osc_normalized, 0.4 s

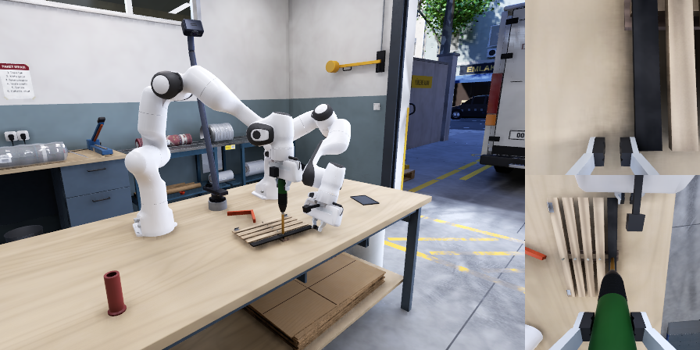R 522 -12 989, 0 -1 -100, 99 -12 0, 37. L 577 136 786, -6 -39 -92, -99 14 0, 15. Camera 1359 -818 1316, -74 63 -23, 65 76 -3

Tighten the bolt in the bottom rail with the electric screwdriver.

[-0.005, 0.002, -0.020, 0.000, 0.000, 0.000, 1.00, 0.000, 0.000, 0.000, 0.000, 0.000, 0.000, 0.62]
